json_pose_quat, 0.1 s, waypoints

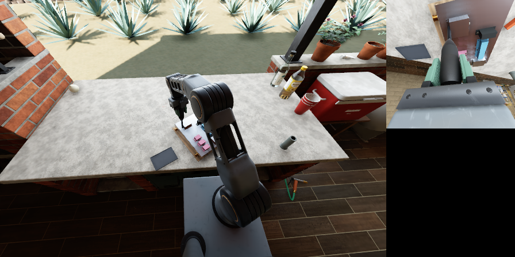R 546 196 203, -15 -9 -98, 53 -85 0, 37. Base. Head -4 54. Camera 12 161 764, 59 -4 -81, -7 -100 0
{"arm": {"position": [0.546, 0.196, 0.203], "rotation": [0.025, 0.958, 0.274, -0.084], "gripper": 0.037}, "base": [0.000, 0.000, 0.000], "head": [-0.069, 0.943]}

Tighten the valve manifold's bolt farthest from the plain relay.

{"arm": {"position": [0.545, 0.197, 0.199], "rotation": [0.024, 0.958, 0.273, -0.088], "gripper": 0.000}, "head": [-0.071, 0.943]}
